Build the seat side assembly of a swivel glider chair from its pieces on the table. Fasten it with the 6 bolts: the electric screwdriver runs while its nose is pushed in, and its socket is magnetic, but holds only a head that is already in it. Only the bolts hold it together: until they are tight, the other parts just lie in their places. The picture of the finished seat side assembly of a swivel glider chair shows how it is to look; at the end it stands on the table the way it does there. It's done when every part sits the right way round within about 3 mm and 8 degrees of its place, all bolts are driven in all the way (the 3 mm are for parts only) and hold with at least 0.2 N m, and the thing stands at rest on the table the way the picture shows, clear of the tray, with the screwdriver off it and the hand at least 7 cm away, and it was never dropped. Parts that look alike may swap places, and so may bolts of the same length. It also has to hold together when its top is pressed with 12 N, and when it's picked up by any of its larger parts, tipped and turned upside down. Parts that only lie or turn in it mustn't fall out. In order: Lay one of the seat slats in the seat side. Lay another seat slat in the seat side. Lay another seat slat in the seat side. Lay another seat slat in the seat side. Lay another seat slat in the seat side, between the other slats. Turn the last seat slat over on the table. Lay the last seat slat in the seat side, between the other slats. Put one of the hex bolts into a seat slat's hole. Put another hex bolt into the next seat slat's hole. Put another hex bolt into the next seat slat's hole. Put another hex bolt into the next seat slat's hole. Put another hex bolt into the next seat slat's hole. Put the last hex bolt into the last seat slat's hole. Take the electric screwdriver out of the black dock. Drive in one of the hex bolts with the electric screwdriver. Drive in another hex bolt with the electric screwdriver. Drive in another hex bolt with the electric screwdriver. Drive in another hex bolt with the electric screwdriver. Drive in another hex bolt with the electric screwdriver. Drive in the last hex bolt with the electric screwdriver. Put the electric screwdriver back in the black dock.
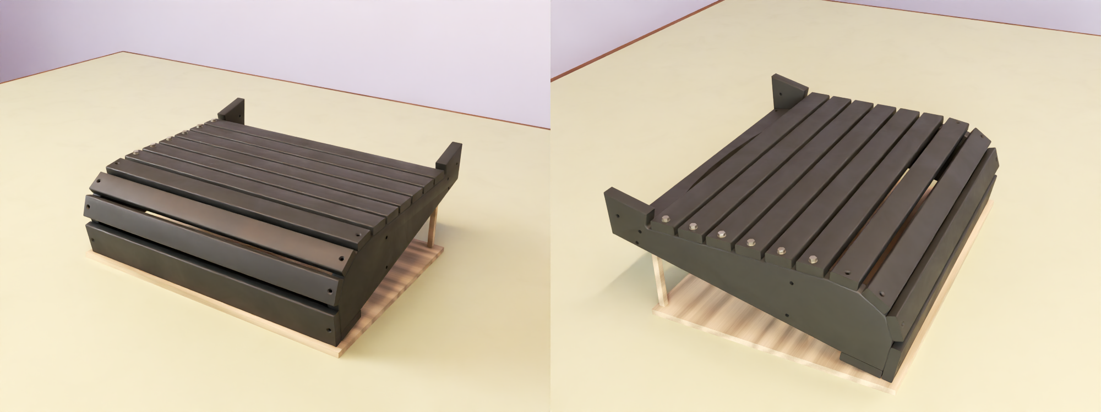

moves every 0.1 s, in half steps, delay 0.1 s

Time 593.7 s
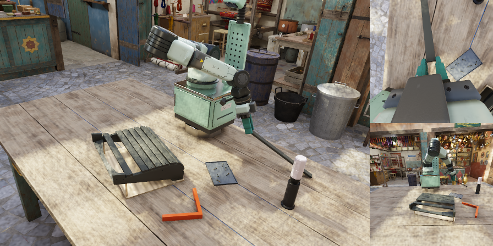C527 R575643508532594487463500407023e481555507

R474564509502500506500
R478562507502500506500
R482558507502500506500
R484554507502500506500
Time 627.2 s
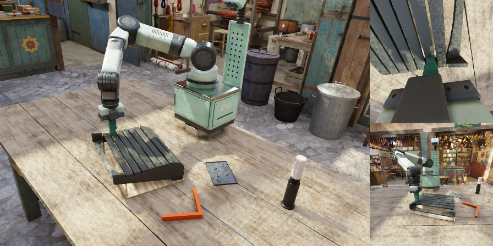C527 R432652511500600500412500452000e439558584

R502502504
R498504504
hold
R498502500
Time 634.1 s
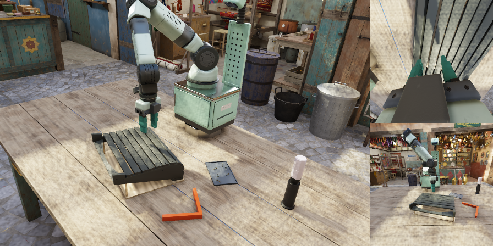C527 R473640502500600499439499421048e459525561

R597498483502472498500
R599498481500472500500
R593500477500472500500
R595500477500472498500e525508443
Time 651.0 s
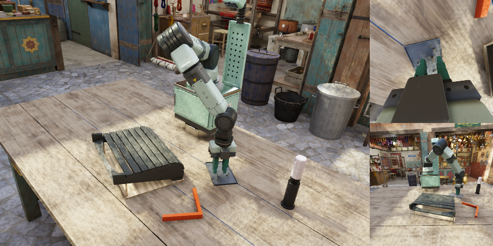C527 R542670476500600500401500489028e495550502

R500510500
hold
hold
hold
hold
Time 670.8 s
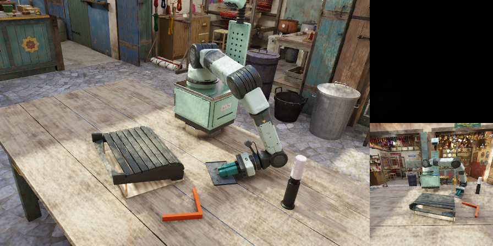C527 R543673479406535494506500400012e558583495

hold
hold
hold
R500500500500500500497
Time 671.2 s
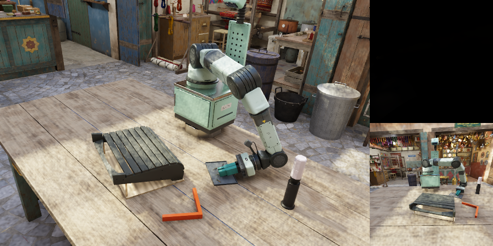C527 R543673479406535494506500400006e558583495

hold
hold
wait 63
R500488500
R498472498500502500500
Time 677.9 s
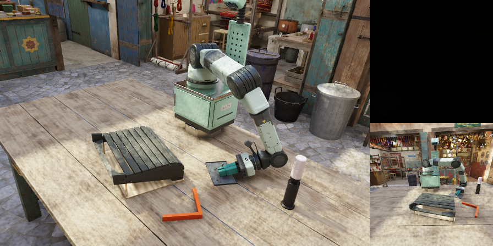C527 R543673479406535494506500400006e558583495

R489456491500506494500
R477446481501514484500
R465442474501520478500
R456442470499522476500
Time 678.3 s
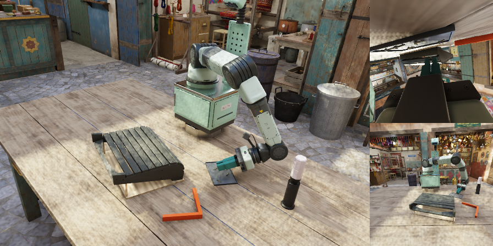C527 R539663476409542501499500400006e553573493

R452442469499524472500
R452446467496526470500e408434505
R448452463494528470500
R444466463492528468500
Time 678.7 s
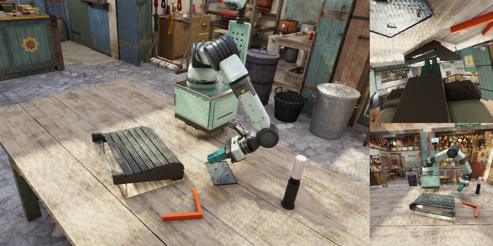C527 R529651469422560515480500402006e534557493

R438480465490530466500
R434492465488532467500
R432500468486530469500e407490519
R430502470484530469500
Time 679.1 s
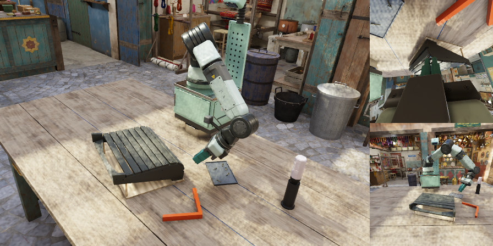C527 R515647461444579525458500409006e515549497

R430498472482530469500
R430494472480530471500
R426492474481530473500
R427490476479528473500
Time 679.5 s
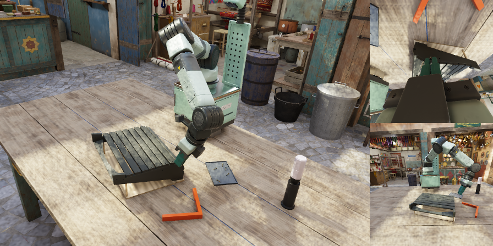C527 R500646455469592524439499421006e496547503

R423490478477528475500
R417490478475528477500e420502548
R417490480475530477500
R417488484475530479500
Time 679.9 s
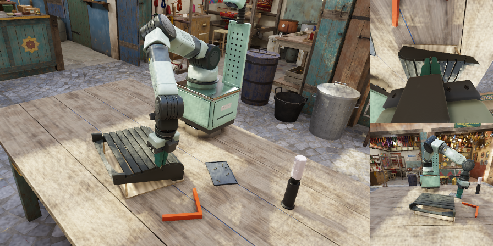C527 R483644450490599511423499436006e479546512

R421488486475526481500
R425488488475524485500
R431490492477522487500
R446490493481518491500
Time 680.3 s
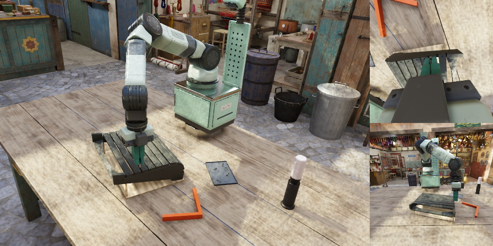C527 R466642448503600494412500453006e466547523

R464498494488512495500
R480508497492508496500
R492512498
R496506500
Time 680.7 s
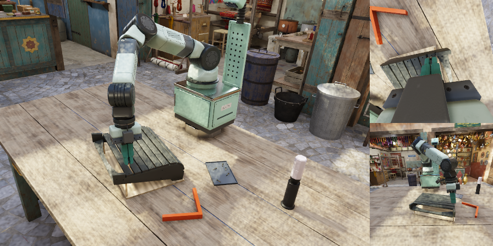C527 R459642447507599485408500460006e461548529

hold
hold
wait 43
R500502500
R500506502
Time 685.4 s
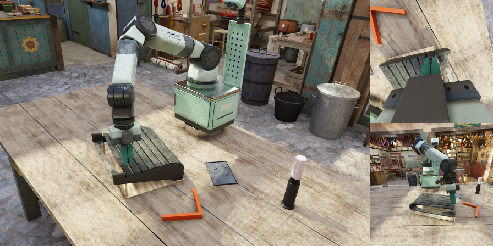C527 R459642447506599485408500460006e460548529

R500510502
R500512502
R500512502
R500510502
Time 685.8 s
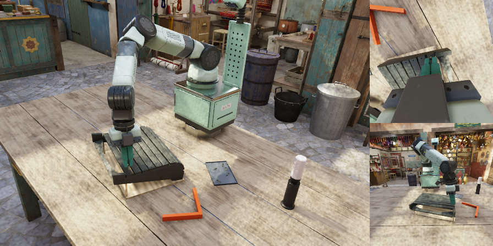C527 R459645447506599485408500460006e460549528

R500510502
R500512502
R500512500
R500508500
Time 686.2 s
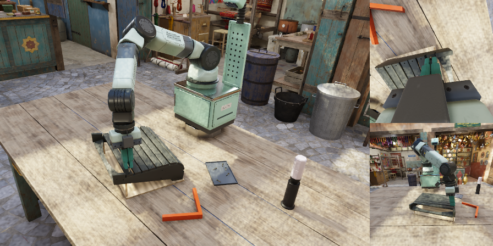C527 R459647447506599485408500460006e460550528

R500506500
hold
hold
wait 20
R498504502
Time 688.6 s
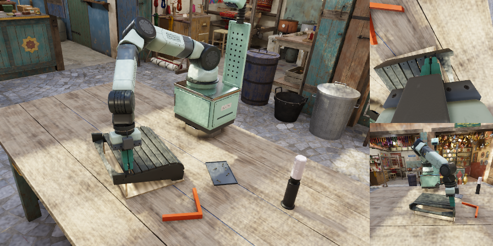C527 R459648447506599485408500460006e460551528

R498508502
R500508502
R500506500
R500504500
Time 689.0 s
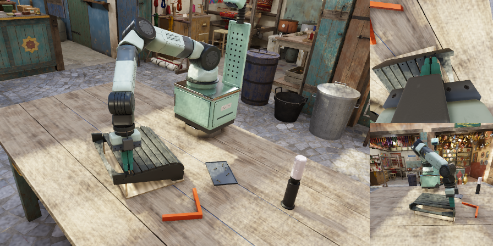C527 R459649448506599485408500460006e460551528

R500504500
R500504500
R500504500
R498504500
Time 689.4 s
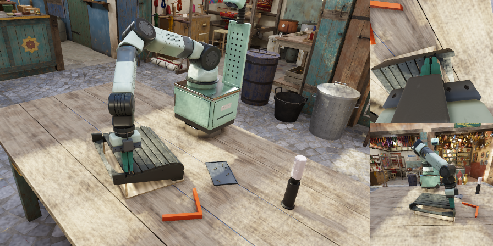C527 R458650448506599485408500460006e460552528

hold
R498504500
R500504502
R502504502
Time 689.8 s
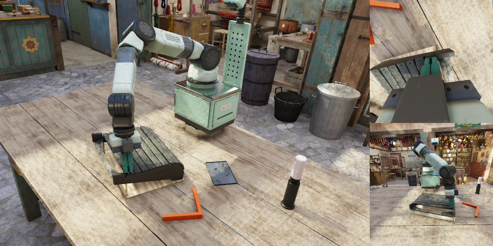C527 R458651448506599484408500460006e459553527

R502504502
R502504500
R502504498
hold
R500504500
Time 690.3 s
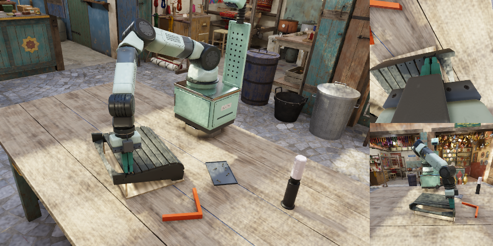C527 R458651448506599484408499460006e460552527

hold
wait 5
Re541464472
hold
hold
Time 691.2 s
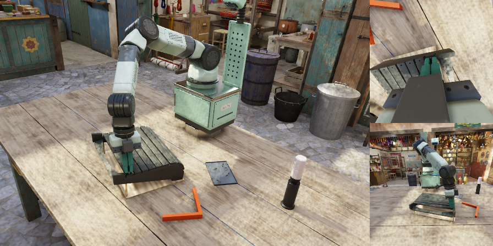C527 R458651448506599484408499460006e463549525

R500502500
hold
R500504500
hold
hold
R502502500
hold
hold
R502504500
hold
hold
R502502500
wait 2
R504504500
R504504502
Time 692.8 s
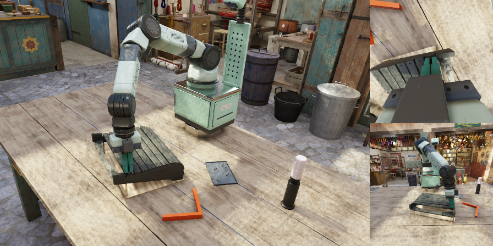C527 R458651448506599484408499460006e465548524

hold
R504502502
R504502502
hold
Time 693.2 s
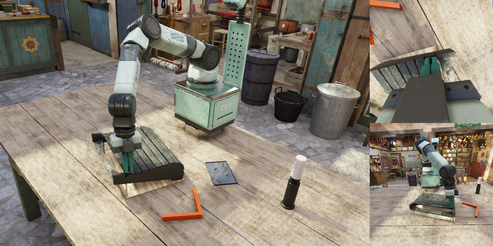C527 R459651448506599484408499460006e465548524

R502504502
R500504500
hold
hold
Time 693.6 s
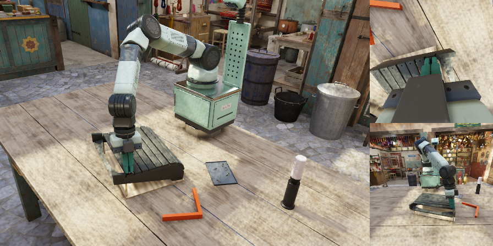C527 R459651448506599484408499460006e465548524

hold
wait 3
Re531482480
hold
hold
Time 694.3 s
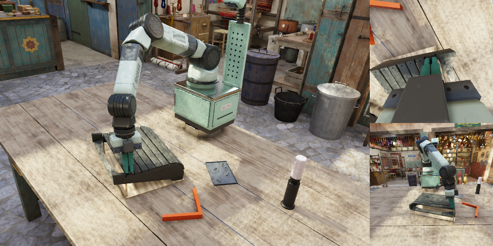C527 R459651448506599484408500460006e467546522

hold
hold
R502502502500504500500
R502502502500518500500
R504502502502530500500
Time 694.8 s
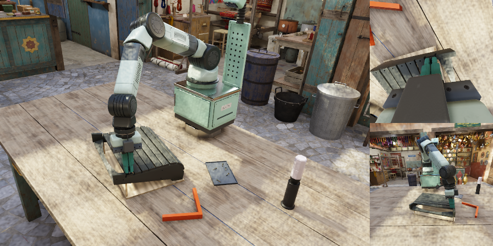C527 R459651448506598483407499463006e469545522

R504502502502536500500
R504504502500538500500
R504504500500540500500
R504502500502540498500
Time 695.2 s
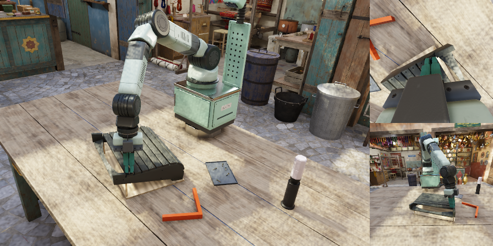C527 R459651448501598482401499489006e473542520

R504504500500538498500
R504502500500538500500
R504502500500540500500
R504502498502540500500
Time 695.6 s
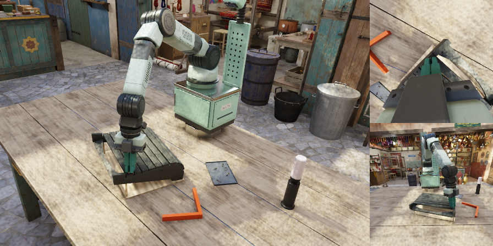C527 R460651448496598483402500518006e479539517

R504502498502538500500
R504504498500538500500
R504504498498538500500
R502502498500540498500
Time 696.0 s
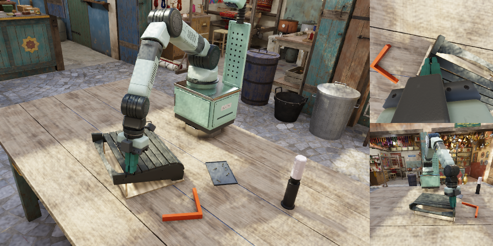C527 R461651448491599485411499546006e485538513

R502502498500540498500
R502502498500538500500
R502502498500538500500
R502502498500538500500
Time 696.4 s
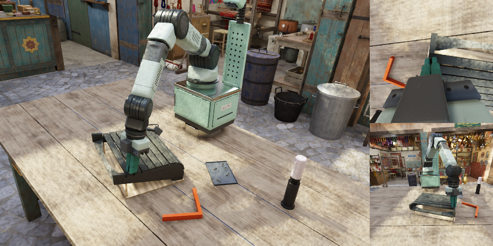C527 R462651447488599488428500570006e491538510

R502504496500540500500
R502504498500538500500
R502502496500538500500
R500502498500534500500
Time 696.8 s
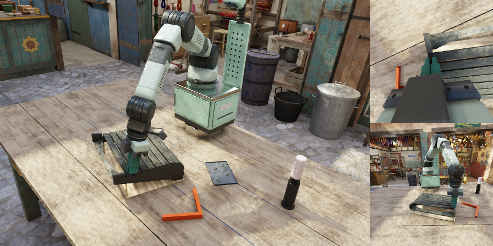C527 R462651447485599492451500587006e496539507

R500502498500522500500
hold
hold
hold
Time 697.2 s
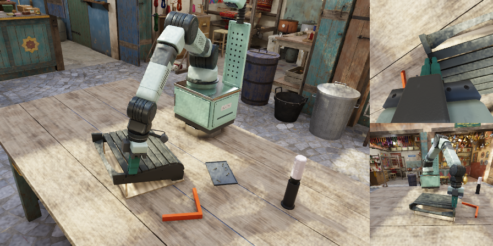C527 R462651447484599494464500593006e499540505

Re514504493
hold
hold
hold
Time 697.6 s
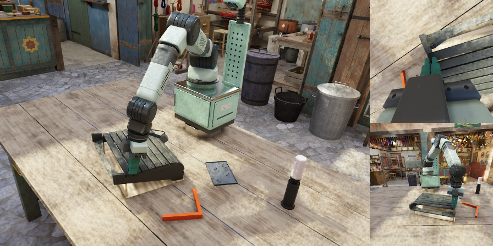C527 R462651447484599494463500593006e501540504

R500500500
R500498500
R500496500
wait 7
R500496500500500500506
hold
hold
hold
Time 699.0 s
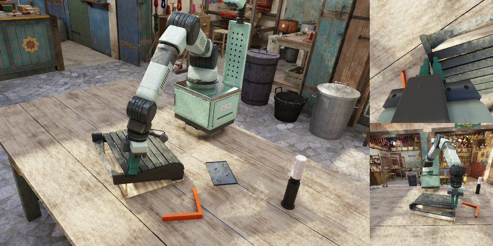C527 R462651446484599494463500593012e501540504

hold
hold
hold
hold
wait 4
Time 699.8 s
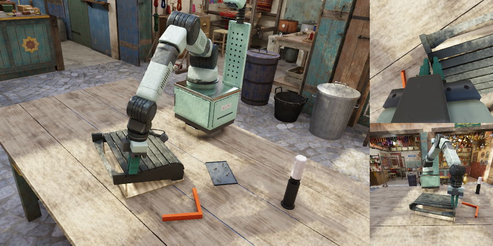C527 R462651447484599494463500593012e501540504

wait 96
R500498500500500500516
R502486502500496500500
R508474506500488500500
R521472511500474498500
R535478516500458498500
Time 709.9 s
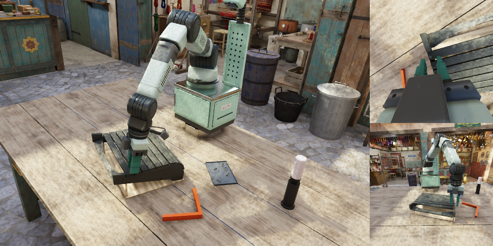C527 R463648447484599493460500591028e501537506

R547480522502444498500
R556478527504434498500
R558480531504430498500
R560484531502430498500
